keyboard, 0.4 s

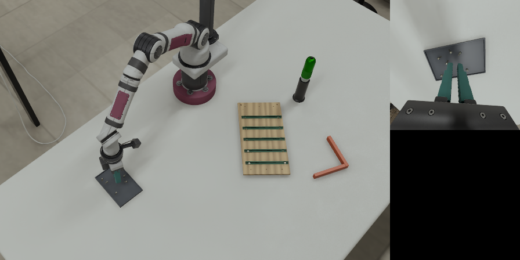R -259 1304 669, -5 100 -3, 42 -1 -91, 10. Camera 1345, 0 83 55, 100 0 0

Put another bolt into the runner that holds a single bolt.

> a35 f5 s1 q6
